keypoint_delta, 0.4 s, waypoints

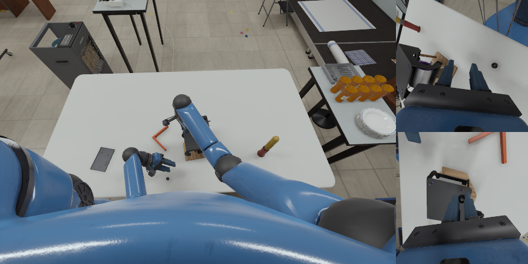R -66 755 409, 0 100 0, -58 0 81, 15. L -149 862 238, 70 71 -4, -66 63 -42, 39. Base. Camera 977, 0 89 46, 100 0 0

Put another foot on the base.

R500502500493500513510500488 L531495477381540507423578479 B500500500
